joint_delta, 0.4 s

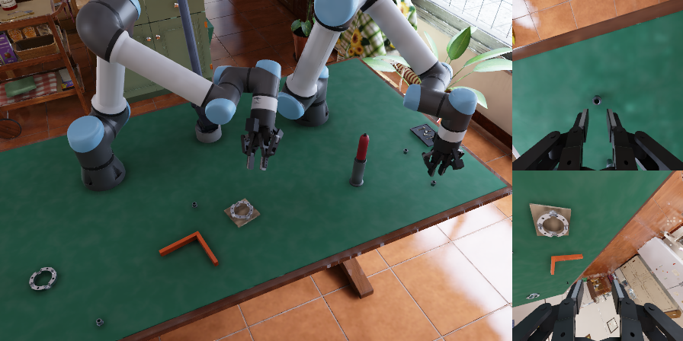R joints 55 19 100 120 139 -62, 438 33 979, 63 -42 -66, 76 53 38, 41. L joints -35 19 112 130 90 -50, 577 616 831, 0 0 -100, -26 -97 0, 26. Camera 1264 -281 1825, -66 25 -71, 38 92 -4

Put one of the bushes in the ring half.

R545554559778547306495
